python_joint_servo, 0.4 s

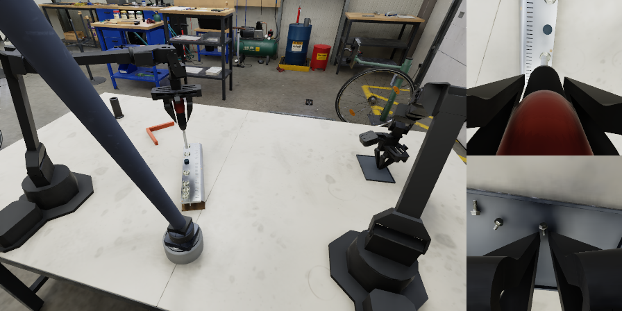R joints -13 25 97 1 59 -120, 480 -565 15, -1 2 -100, -96 -28 0, 7. L joints 52 13 79 1 87 75, 322 131 194, 0 -3 -100, -39 92 -3, 35. Camera -310 -211 571, 77 20 -60, 26 -97 1
right.servo_j([-0.232, 0.428, 1.696, 0.022, 1.034, -2.100])
right.gripper.move(0.007)
left.servo_j([0.903, 0.221, 1.384, 0.020, 1.512, 1.305])
left.gripper.move(0.035)

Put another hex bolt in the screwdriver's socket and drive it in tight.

right.servo_j([-0.233, 0.423, 1.697, 0.024, 1.034, -2.113])
right.gripper.move(0.008)
left.gripper.move(0.024)
